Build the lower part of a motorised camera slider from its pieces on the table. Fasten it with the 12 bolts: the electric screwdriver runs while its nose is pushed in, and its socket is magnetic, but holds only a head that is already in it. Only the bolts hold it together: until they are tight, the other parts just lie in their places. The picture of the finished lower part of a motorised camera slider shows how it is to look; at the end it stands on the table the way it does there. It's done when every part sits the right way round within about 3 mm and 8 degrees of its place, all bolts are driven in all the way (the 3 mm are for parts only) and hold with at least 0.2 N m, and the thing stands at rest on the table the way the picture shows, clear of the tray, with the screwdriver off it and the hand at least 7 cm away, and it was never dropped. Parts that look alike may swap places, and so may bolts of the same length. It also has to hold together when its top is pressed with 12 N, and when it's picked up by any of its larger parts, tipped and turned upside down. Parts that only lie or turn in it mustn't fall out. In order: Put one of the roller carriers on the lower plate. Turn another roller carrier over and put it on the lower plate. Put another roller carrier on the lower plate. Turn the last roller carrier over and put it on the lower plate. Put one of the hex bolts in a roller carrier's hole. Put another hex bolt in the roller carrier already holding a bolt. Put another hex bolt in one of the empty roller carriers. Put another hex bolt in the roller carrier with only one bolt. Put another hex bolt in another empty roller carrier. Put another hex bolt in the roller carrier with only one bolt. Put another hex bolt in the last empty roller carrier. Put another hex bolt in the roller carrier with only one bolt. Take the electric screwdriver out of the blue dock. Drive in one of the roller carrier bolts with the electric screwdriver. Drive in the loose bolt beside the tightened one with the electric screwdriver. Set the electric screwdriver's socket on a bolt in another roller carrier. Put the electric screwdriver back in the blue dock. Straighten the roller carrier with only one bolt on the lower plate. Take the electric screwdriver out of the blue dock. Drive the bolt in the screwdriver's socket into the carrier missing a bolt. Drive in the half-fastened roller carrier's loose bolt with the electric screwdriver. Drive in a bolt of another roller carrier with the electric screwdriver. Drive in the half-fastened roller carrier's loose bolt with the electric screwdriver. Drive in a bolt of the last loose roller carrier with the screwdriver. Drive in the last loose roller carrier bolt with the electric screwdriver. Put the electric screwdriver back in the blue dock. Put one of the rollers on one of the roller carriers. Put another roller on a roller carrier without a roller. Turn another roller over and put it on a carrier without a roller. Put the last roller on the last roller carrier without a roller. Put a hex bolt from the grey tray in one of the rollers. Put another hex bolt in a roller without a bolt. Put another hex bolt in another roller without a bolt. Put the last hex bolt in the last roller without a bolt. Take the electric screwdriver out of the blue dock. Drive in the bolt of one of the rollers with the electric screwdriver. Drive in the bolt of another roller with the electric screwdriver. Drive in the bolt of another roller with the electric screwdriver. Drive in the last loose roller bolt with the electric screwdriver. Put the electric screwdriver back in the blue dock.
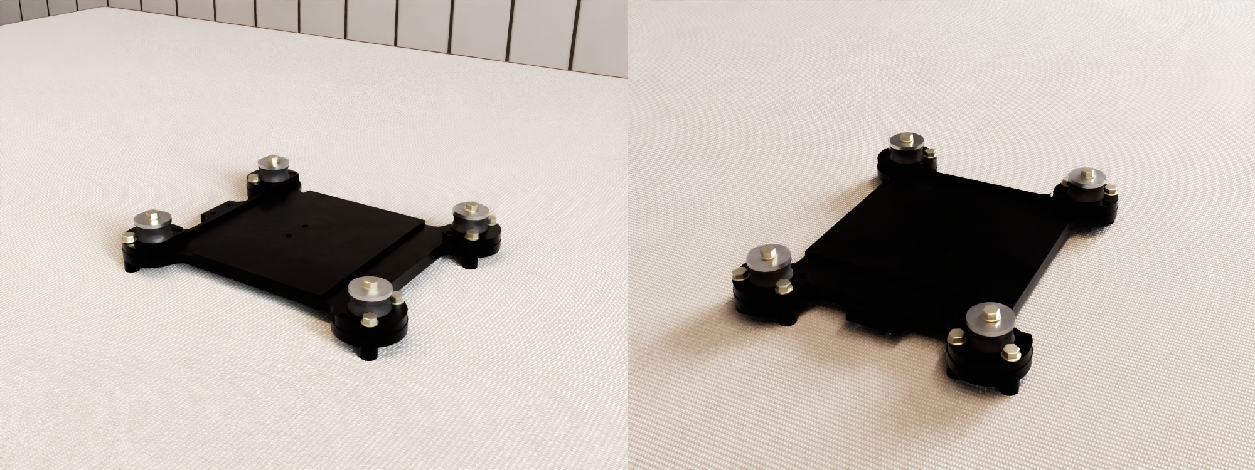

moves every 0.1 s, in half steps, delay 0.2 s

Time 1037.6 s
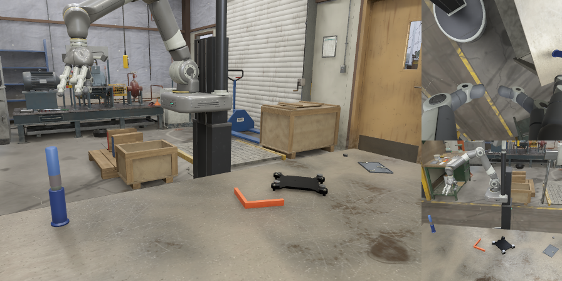C513 R381523557500600501501501400023t500476658i530625657m500522660r470624657e440413625

R501498504 B437499505
R500498503 B437499503
R495500504 B440499502
R495500504 B445499502
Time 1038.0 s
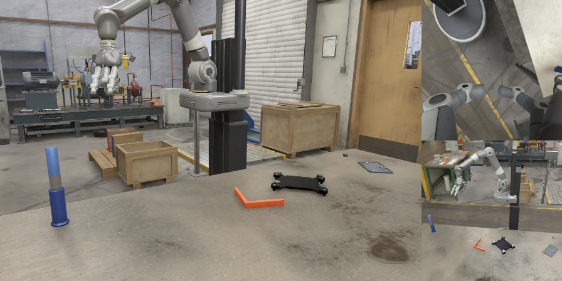C513 R406523570500600500502500400023t500476658i530624657m500522660r470624657e464413639

R495502504 B452499501
R497500503500502500500 B461499500
R496500501 B472499499
R494502502 B484499499
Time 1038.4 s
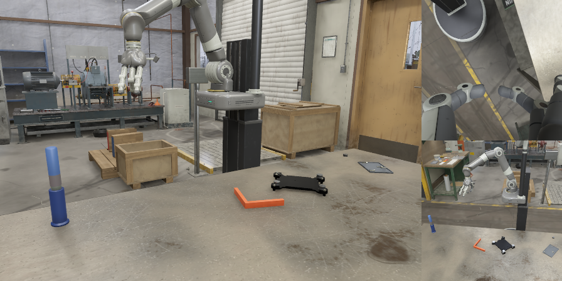C513 R425523581500600500502500400023t500476658i530624657m500522660r470624657e483413650

hold
hold
R497500500
hold
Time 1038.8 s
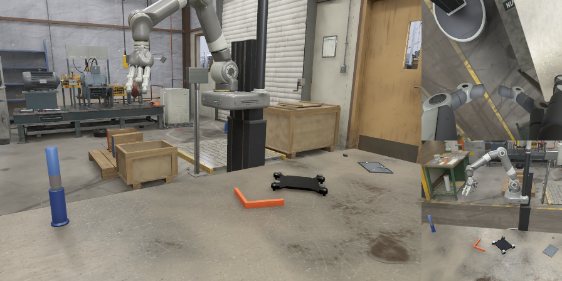C513 R428523584500600500502500400023t500476658i530624657m500522660r470624657e487413652

hold
hold
R500502497
R502500499
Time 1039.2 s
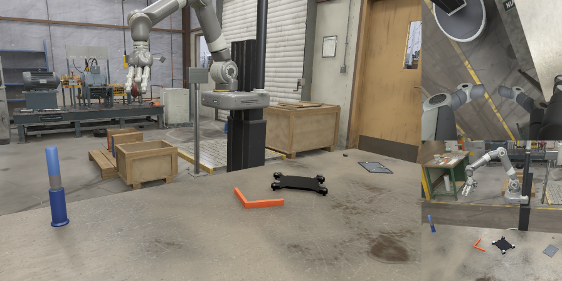C513 R427523584500600500501500400023t500476658i530624657m500522660r470624657e487413652

hold
hold
B500500501
R503500497 B501500505
R508500491500498500500 B501500511
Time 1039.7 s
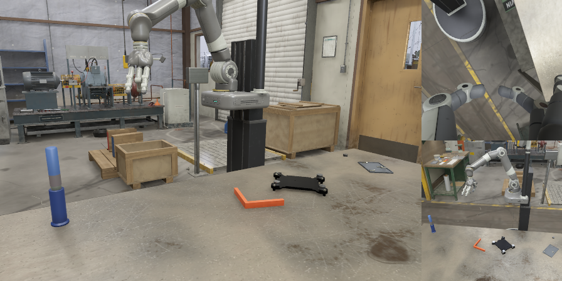C513 R427523584500600500501500400023t500476658i530624657m500522660r470624657e487413652

R516500484500496500500 B502500519
R521500482500494500500 B503500525
R520500480500494500500 B503500531
R519500482500494500500 B504500537
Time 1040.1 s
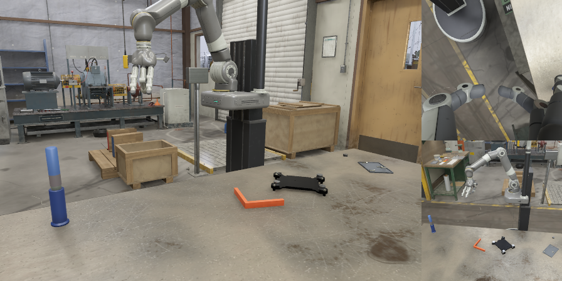C513 R435523575500600500509500400023t500476658i530624657m500522660r470624657e488413648

R523500483500494500500 B505500543
R523500483500494500500 B506500549
R522500486500496500500 B506500554
R521500488500496500500 B507500559
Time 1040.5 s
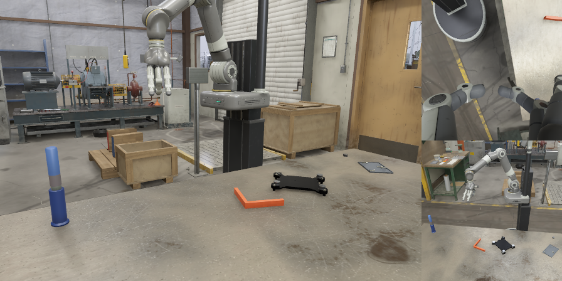C513 R453523559500600500527500404023t500476658i530624657m500522660r470624657e492413641

R521500490500496500500 B507500563
R519500492500496500500 B508500568
R518498493500496500500 B508501571
R518498493500496500500 B509501575
